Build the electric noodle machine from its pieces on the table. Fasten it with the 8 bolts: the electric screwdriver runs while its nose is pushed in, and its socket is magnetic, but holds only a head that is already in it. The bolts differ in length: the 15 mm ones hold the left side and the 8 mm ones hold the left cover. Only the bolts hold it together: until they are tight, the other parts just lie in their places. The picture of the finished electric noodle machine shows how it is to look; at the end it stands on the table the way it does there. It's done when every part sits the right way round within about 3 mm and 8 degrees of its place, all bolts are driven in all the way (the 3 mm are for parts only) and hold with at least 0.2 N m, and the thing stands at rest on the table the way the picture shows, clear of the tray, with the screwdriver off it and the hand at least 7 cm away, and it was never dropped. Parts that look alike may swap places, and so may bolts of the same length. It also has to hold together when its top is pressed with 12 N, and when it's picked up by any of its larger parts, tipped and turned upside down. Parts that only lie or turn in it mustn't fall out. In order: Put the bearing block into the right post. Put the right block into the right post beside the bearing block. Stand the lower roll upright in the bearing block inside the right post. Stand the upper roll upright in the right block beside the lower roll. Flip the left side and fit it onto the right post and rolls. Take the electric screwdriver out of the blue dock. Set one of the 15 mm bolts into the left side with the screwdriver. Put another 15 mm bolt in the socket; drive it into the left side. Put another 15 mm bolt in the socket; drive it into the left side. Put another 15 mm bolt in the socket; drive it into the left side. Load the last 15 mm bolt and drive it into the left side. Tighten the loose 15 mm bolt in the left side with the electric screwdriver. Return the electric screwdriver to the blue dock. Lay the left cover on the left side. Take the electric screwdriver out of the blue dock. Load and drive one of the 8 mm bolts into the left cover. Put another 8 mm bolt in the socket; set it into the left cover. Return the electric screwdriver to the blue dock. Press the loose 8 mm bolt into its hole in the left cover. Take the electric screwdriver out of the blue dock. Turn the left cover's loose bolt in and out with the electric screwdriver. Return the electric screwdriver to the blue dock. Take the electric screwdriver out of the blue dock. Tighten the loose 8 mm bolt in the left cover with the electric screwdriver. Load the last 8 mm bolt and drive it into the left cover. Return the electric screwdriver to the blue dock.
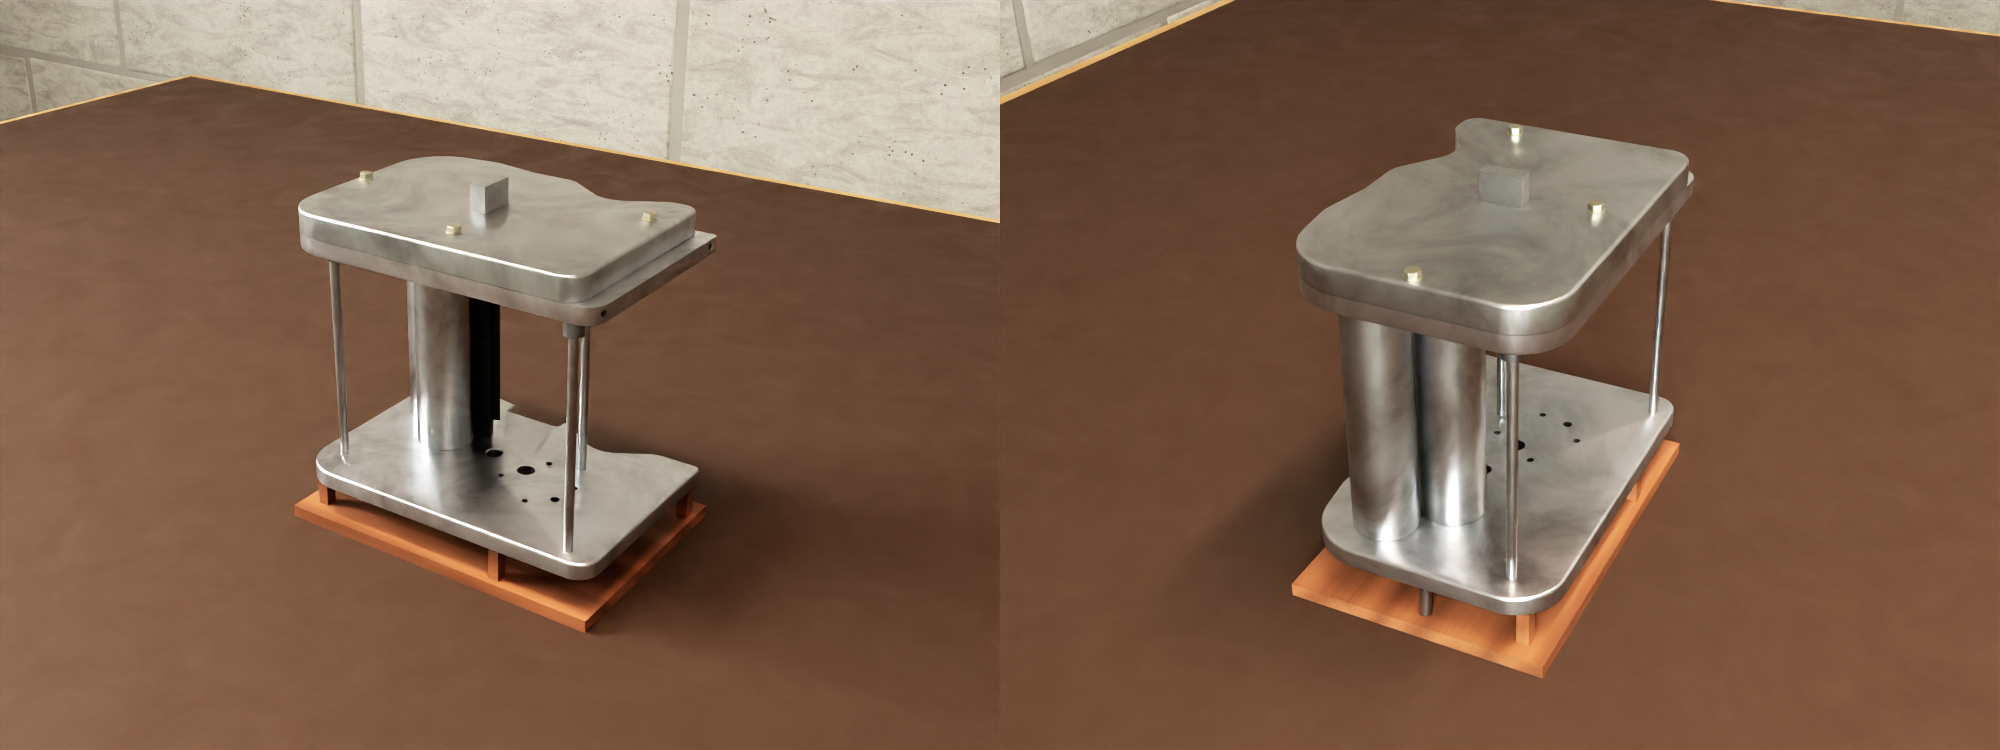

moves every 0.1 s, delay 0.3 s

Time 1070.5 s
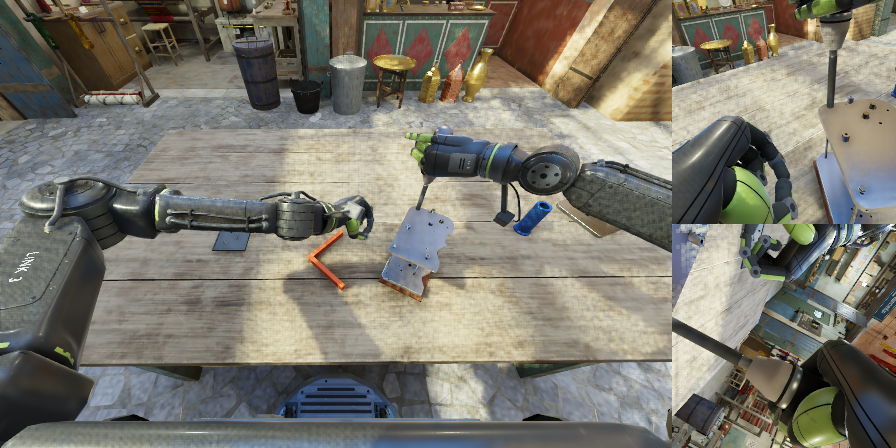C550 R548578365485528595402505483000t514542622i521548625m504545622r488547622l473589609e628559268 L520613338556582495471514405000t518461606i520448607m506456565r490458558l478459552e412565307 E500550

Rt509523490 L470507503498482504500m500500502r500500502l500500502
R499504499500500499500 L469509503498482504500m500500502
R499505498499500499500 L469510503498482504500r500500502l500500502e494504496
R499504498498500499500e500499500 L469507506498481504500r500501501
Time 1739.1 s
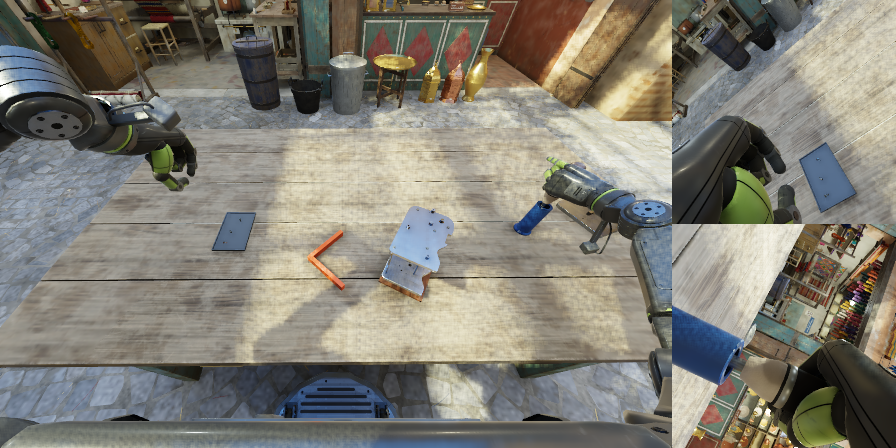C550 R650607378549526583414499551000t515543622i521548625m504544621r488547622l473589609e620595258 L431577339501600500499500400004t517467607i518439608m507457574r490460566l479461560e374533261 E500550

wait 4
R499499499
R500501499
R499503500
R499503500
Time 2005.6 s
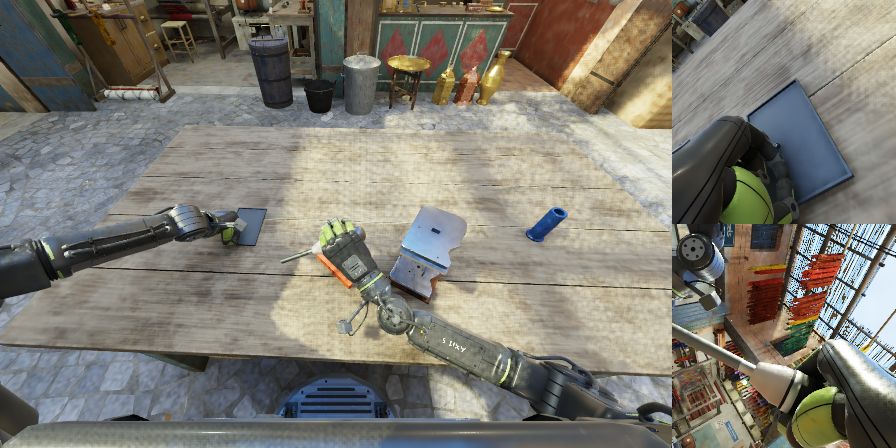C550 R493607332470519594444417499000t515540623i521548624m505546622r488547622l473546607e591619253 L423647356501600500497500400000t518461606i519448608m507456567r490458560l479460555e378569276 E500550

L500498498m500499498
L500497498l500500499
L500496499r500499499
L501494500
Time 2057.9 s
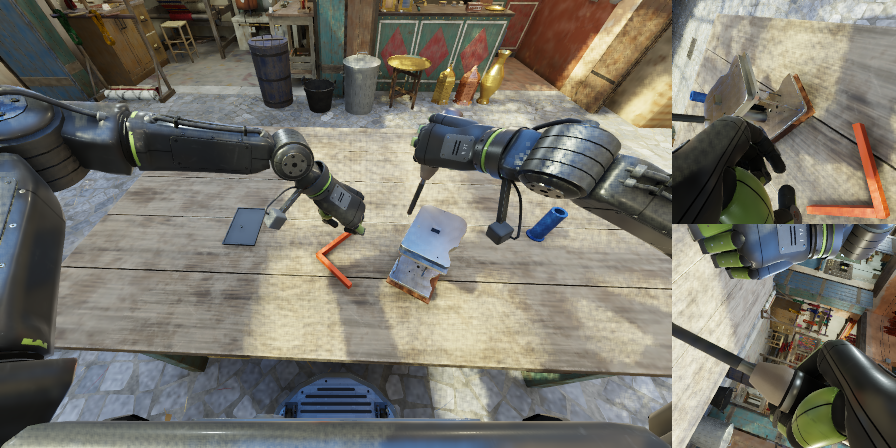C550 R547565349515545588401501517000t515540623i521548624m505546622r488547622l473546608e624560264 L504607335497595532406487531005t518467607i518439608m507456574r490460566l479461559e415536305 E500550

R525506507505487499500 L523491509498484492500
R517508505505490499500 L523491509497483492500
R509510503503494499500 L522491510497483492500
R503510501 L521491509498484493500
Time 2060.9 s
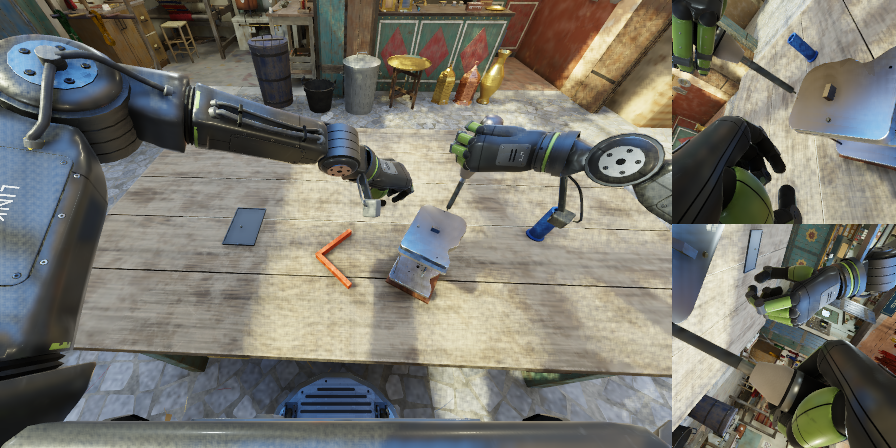C550 R562571355493535593401505490000t515540623i521548624m505546622r488547622l473546608e628559250 L528599345506597524404512474005t518467607i518439608m507456574r490460566l479461559e433528308 E500550

hold
hold
hold
hold
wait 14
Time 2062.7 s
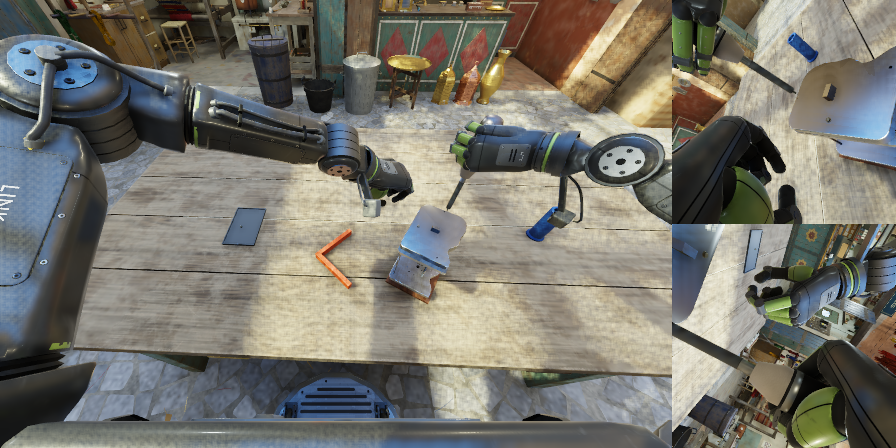C550 R563571355493535593401505490000t515540623i521548624m505546622r488547622l473546608e628559250 L528599345506597524404512474005t518467607i518439608m507456574r490460566l479461559e433528308 E500550

hold
hold
hold
hold
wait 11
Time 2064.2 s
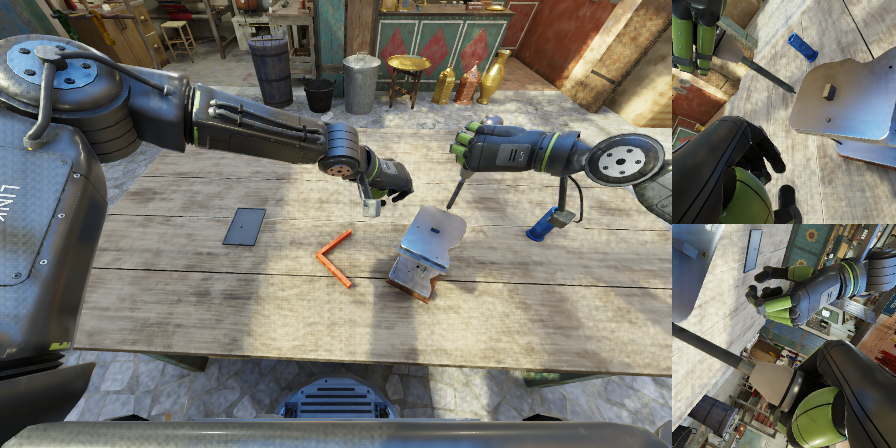C550 R562571355493535593401505490000t515540623i521548624m505546622r488547622l473546608e628559250 L528599345506597524404512474005t518467607i518439608m507456574r490460566l479461559e433528308 E500550

hold
hold
hold
hold
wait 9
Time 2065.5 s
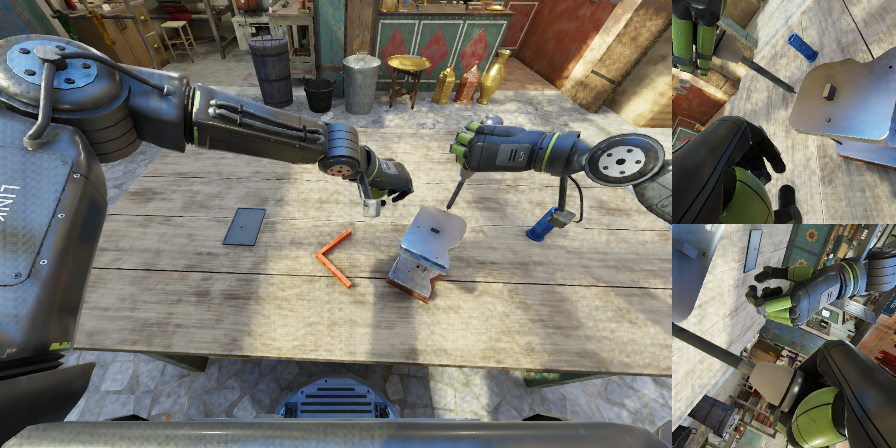C550 R563571355493535593401505490000t515540623i521548624m505546622r488547622l473546608e628559250 L528599345506597524404512474005t518467607i518439608m507456574r490460566l479461559e433528308 E500550

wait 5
R498498499500500499500
R496500500501500499500
R495501500502500499500
hold
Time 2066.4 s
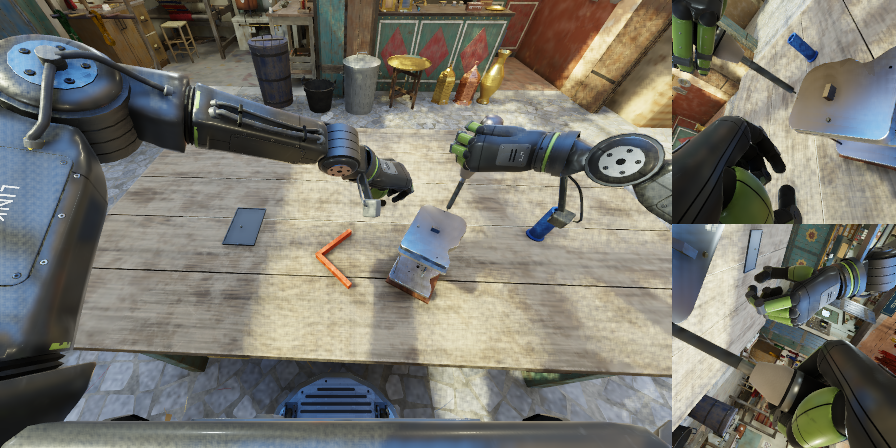C550 R563571355493535593401505490000t515540623i521548624m505546622r488547622l473546608e628559250 L528599345506597524404512474005t518467607i518439608m507456574r490460566l479461559e433528308 E500550

hold
hold
hold
hold
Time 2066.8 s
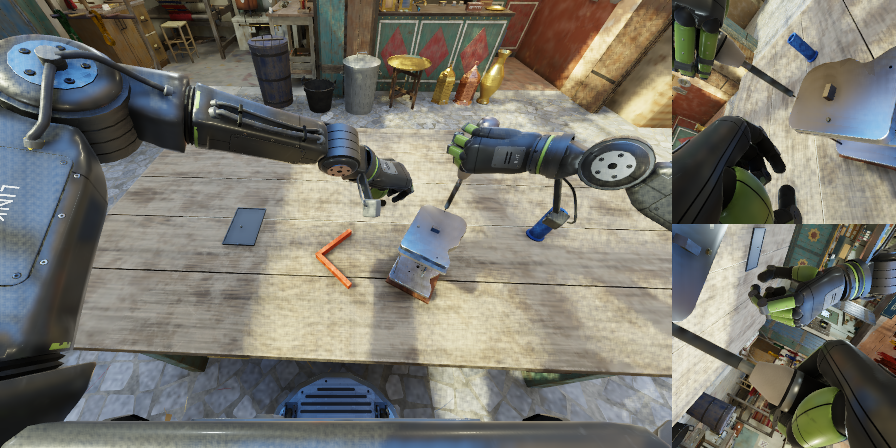C550 R562572355493533594401506490000t515540623i521548624m505546622r488547622l473546608e628560251 L528599345506597524404512474005t518467607i518439608m507456574r490460566l479461559e434528308 E500550

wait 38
R499499498
hold
hold
hold
hold
hold
hold
hold
hold
hold
hold
Rt506525490
hold
hold
Rt506525489
hold
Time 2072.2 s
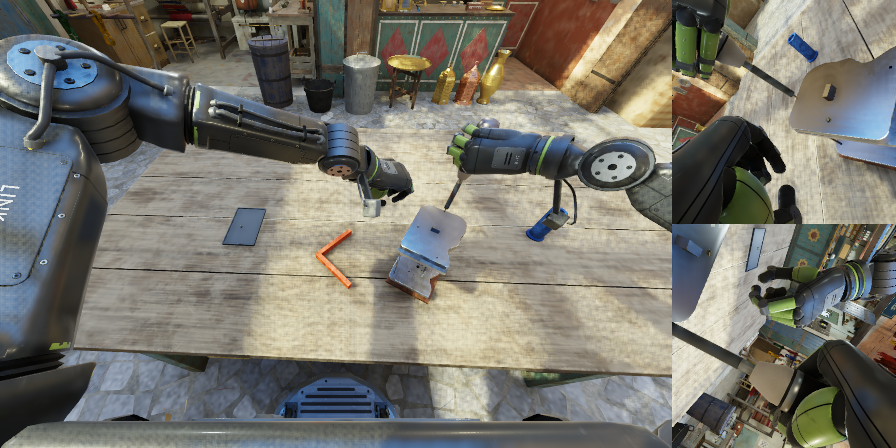C550 R562572355493533594401506490000t515540623i521548624m505546622r488547622l473546608e628560251 L528599345506597524404512474005t518467607i518439608m507456574r490460566l479461559e434528308 E500550

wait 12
R499500499 L499500499
R499503499 L499503499
R498503499 L499504499
hold
hold
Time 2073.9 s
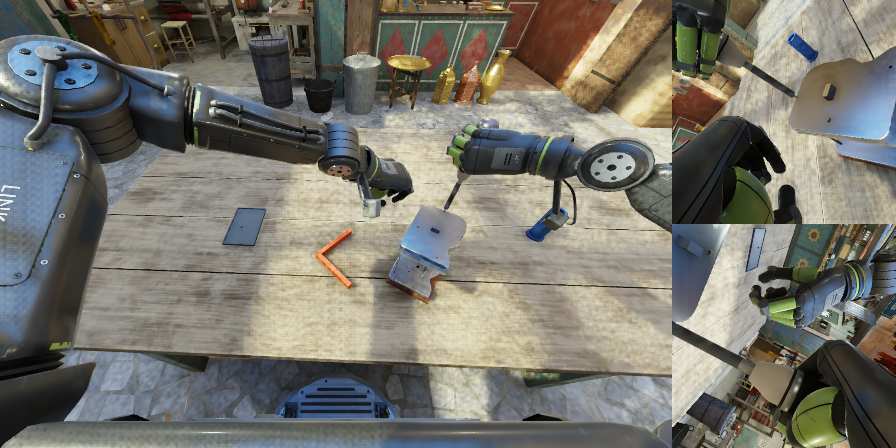C550 R562572355493533594401506490000t515540623i521548624m505546622r488547622l473546608e628560251 L528600345506597524404513474005t518467607i518439608m507456574r490460566l479461559e434528308 E500550

hold
hold
hold
hold
R499498499500500500500
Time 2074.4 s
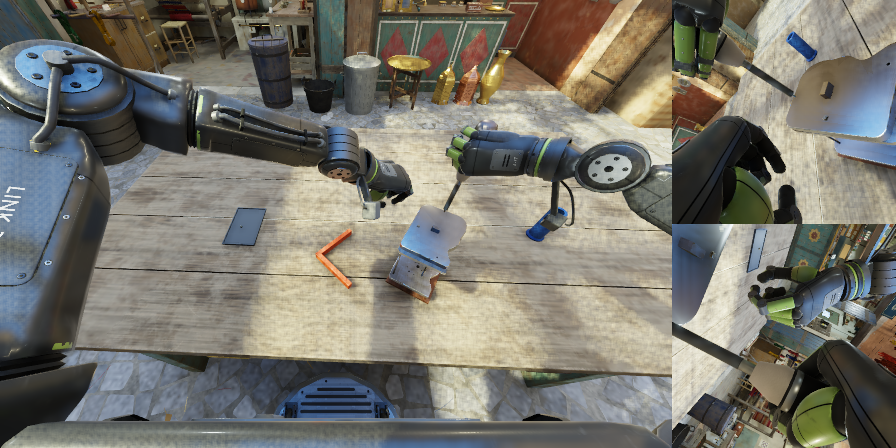C550 R562573355493533594401506490000t515540623i521548624m505546622r488547622l473546608e628560251 L528601345506597524404513474005t518467607i518439608m507456574r490460566l479461559e434528308 E500550

R499497498 L499499498
Rt505525489
R499496498 L499498499
R499493499 L499495499
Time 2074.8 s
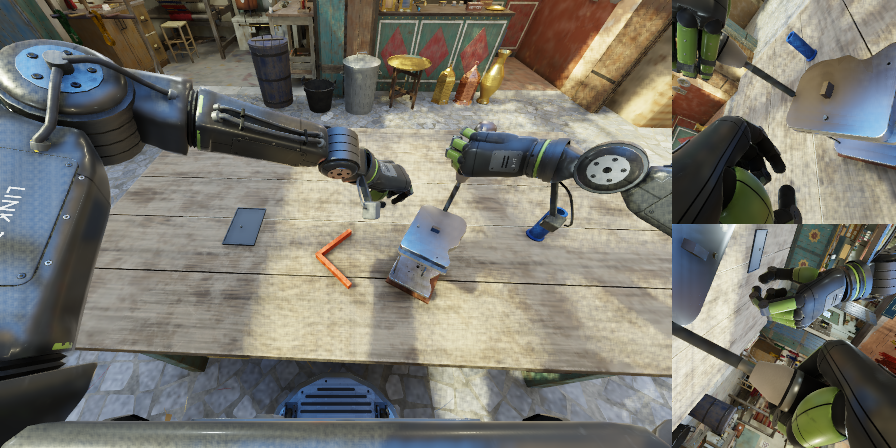C550 R562574355493534594401506490000t515540623i521548624m505546622r488547622l473546608e628560251 L528601345506597524404512474005t518467607i518439608m507456574r490460566l479461559e434528308 E500550

R499491499e500494501 L499492499e501495501
hold
L499497499
Ri498480490
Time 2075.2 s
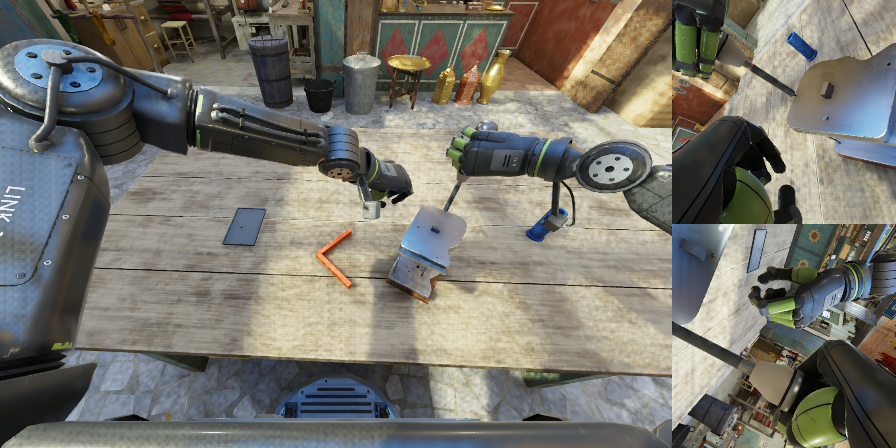C550 R562573355493534594401506490000t515540623i521548624m505546622r488547622l473546608e628560251 L528600345506597524404512474005t518467607i518439608m507456574r490460566l479461559e434528308 E500550

hold
Ri498479489
hold
hold
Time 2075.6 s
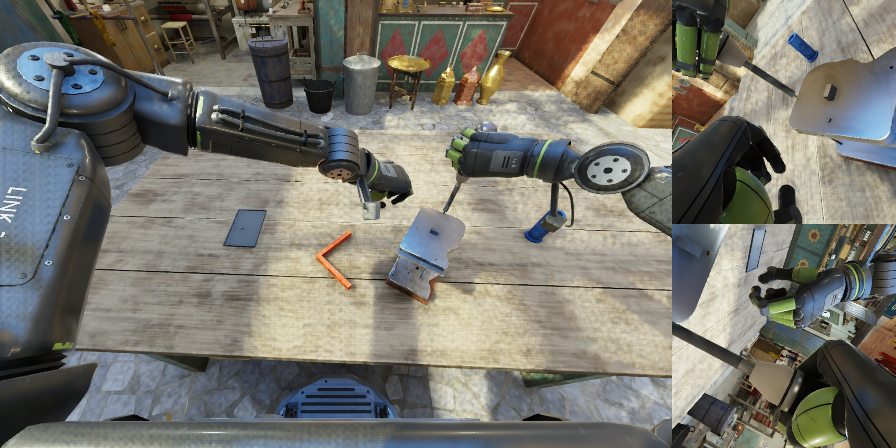C551 R564573357493534594401506491000t515540623i521549625m505546622r488547622l473546608e630560253 L530601348506597524404512474005t518467607i518439608m507456574r490460566l479461559e435528311 E500550

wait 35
Rt504524489
Ri498478488
R498497499
R498497499500500500500
R498497499
hold
hold
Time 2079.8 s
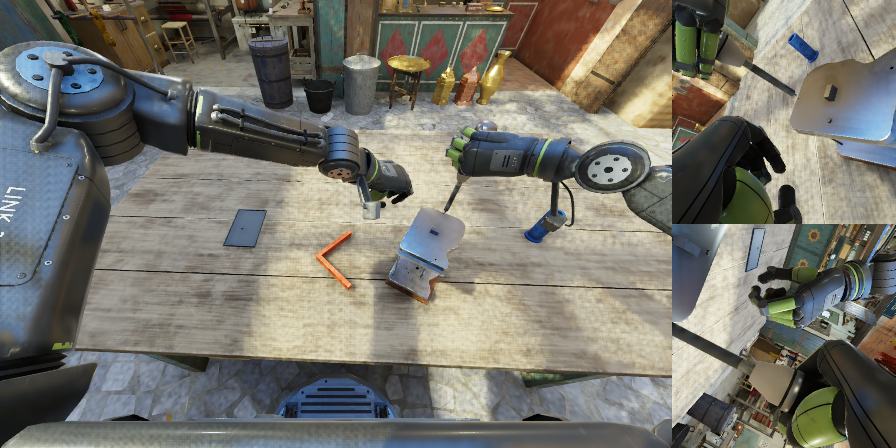C551 R563573358493534594401506491000t515541623i521548624m505546622r488547622l473546608e630560253 L530600348506597524404512474005t518467607i518439608m507456574r490460566l479461559e435528311 E500550

hold
hold
hold
hold
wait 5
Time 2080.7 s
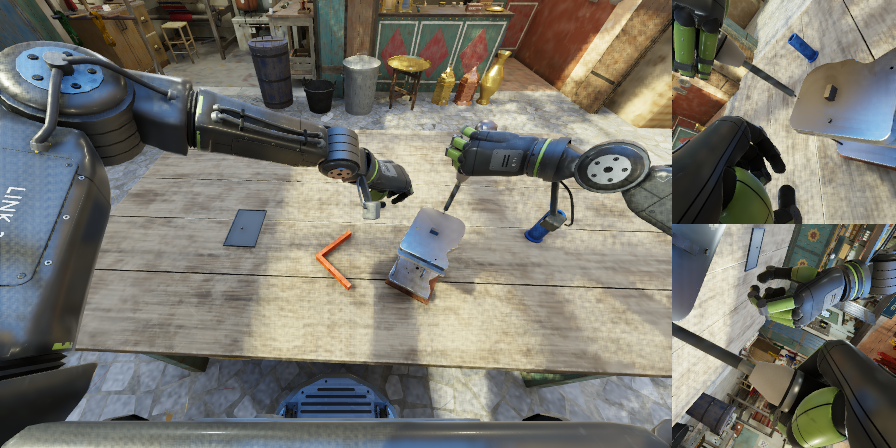C551 R563573358493533594401506491000t515540623i521548624m505546622r488547622l473546608e630560253 L530600348506597524404512474005t518467607i518439608m507456574r490460566l479461559e435528311 E500550

hold
hold
hold
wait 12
R499498499500500500500
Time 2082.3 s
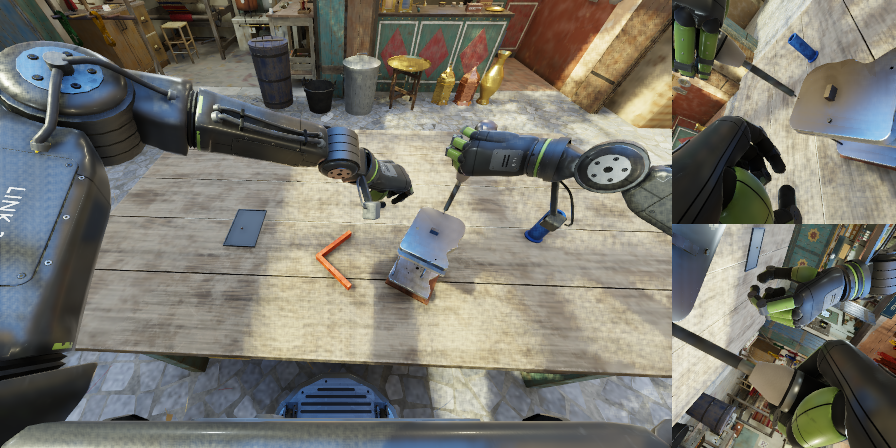C551 R563573358493533594401506491000t515541623i521548624m505546622r488547622l473546608e630560253 L530600348506597524404512474005t518467607i518439608m507456574r490460566l479461559e435528311 E500550

hold
hold
hold
Rl498499500
hold
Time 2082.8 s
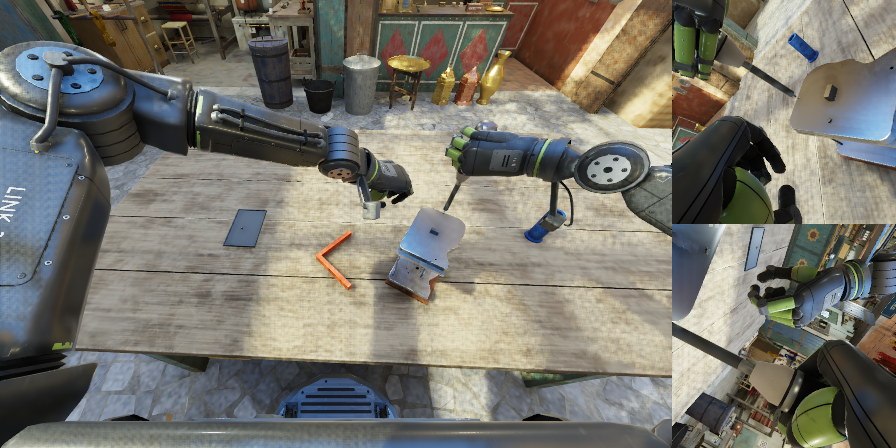C551 R563573358493533594401506491000t515541623i521548624m505546622r488547622l473546608e630560253 L530600348506597524404512474005t518467607i518439608m507456574r490460566l479461559e435528311 E500550

hold
hold
Rl499498499
hold
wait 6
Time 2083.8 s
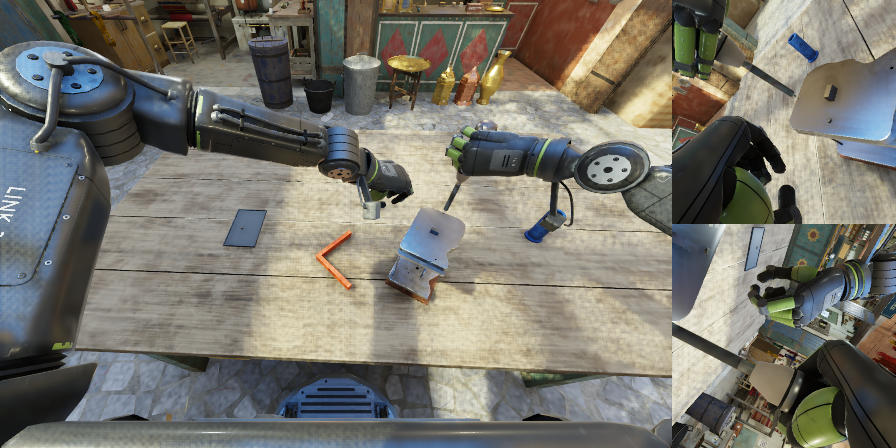C551 R563573358493533594401506491000t515541623i521548624m505546622r488547622l473546607e630560253 L530600348506597524404512474005t518467607i518439608m507456574r490460566l479461559e435528311 E500550

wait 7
Ri498478488
hold
hold
hold
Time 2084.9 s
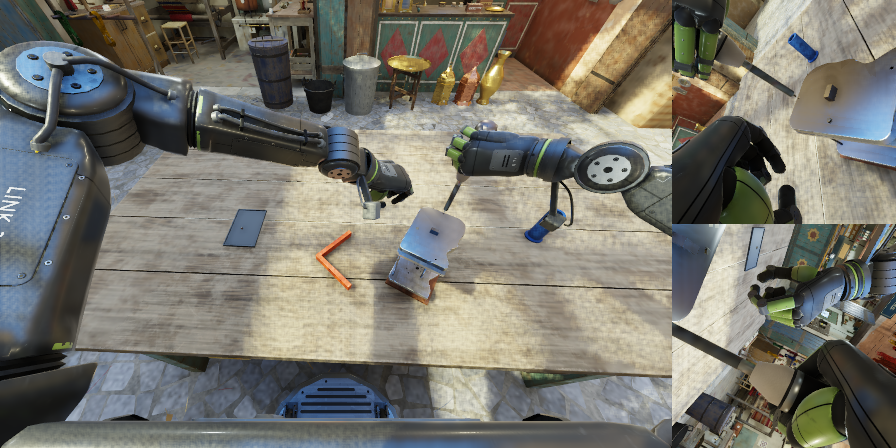C551 R563573358493533594401506491000t515541623i521548624m505546622r488547622l473546607e630560253 L530600348506597524404512474005t518467607i518439608m507456574r490460566l479461559e435528311 E500550

hold
R499499499 L499500498
R499502499 L499503498
R499505499e500507501 L499506499
L499505499
R499500498
hold
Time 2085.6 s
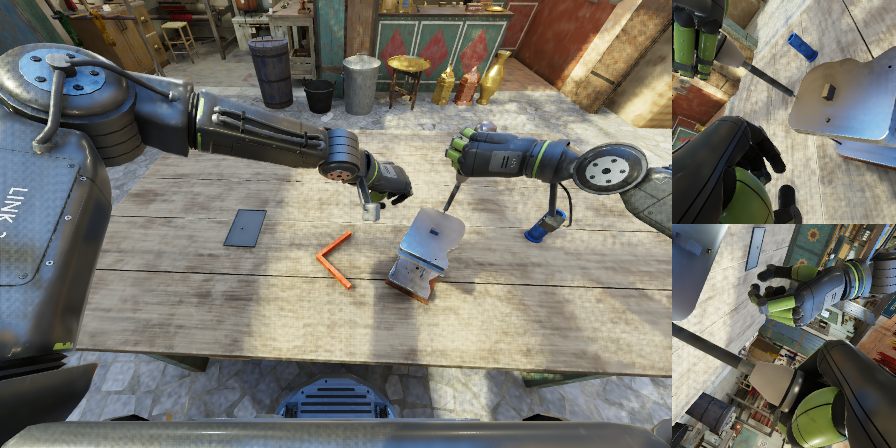C551 R564574358493533594401506491000t515540623i521548624m505546622r488547622l473546607e630560253 L530601347506597524404512474005t518467607i518439608m507456574r490460566l479461559e435529311 E500550

hold
L499499499
hold
hold
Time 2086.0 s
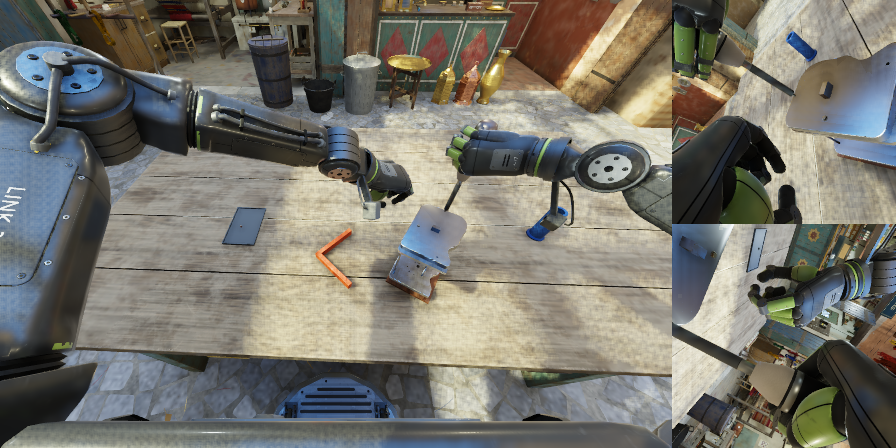C550 R562573356493533594401506490000t515540623i521548624m505546622r488547622l473546607e628560251 L528601345506597524404512474005t518467607i518439608m507456574r490460566l479461559e434529308 E500550

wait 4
R498499499
hold
R498500499
hold
hold
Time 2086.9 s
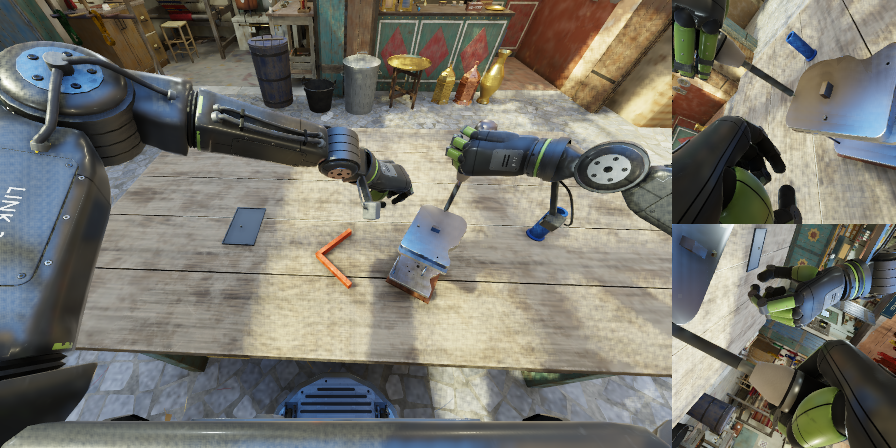C550 R561573355493533594401506490000t515540623i521548624m505546622r488547622l473546607e628560251 L528601345506597524404512474005t518467607i518439608m507456574r490460566l479461559e434529308 E500550

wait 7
R497499499
R495499500
R495499500
R497499499t505525490
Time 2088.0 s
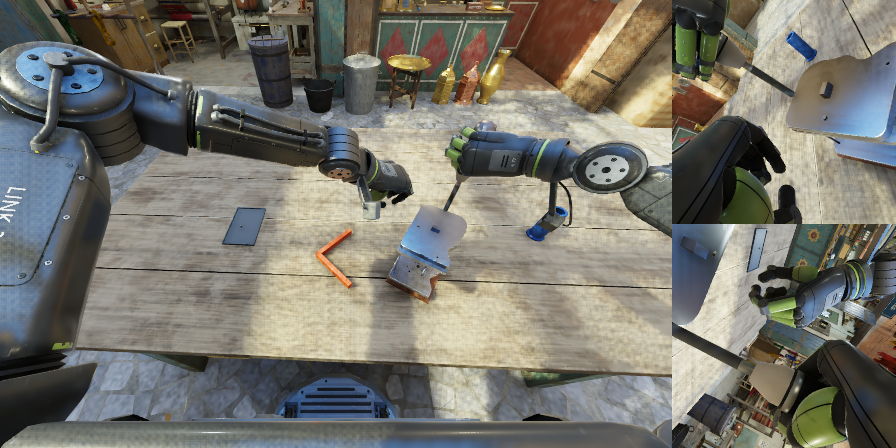C550 R561573356493533594401506490000t515540623i521548624m505546622r488547622l473546607e628560251 L528601345506597524404512474005t518467607i518439608m507456574r490460566l479461559e434529308 E500550

R500499496
R502499492
R502499493t506526489
Rm500498499
